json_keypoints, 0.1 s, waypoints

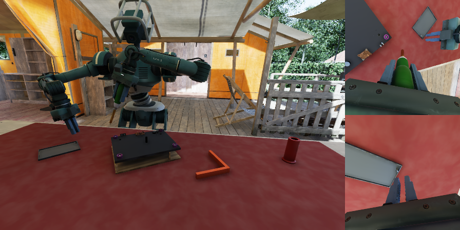R 425 -193 64, -3 25 -97, -99 9 6, 12. L 376 18 224, 9 -36 -93, -33 -89 31, 34. Base. Camera 1069 346 370, -95 -11 -30, -12 99 2
{"right": {"points": [428.4, -223.0, 179.9, 440.6, -194.0, 63.0, 408.8, -191.1, 64.8]}, "left": {"points": [365.4, 60.6, 335.5, 367.6, -6.4, 232.4, 385.2, 41.8, 215.6]}, "base": [0.0, 0.0, 0.000]}

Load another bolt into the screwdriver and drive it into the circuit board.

{"right": {"points": [429.3, -208.5, 165.9, 445.6, -210.6, 46.0, 414.8, -201.8, 45.9]}, "left": {"points": [376.1, 87.8, 348.5, 375.1, 54.9, 232.6, 388.8, 69.3, 230.2]}, "base": [0.2, -0.7, 0.000]}
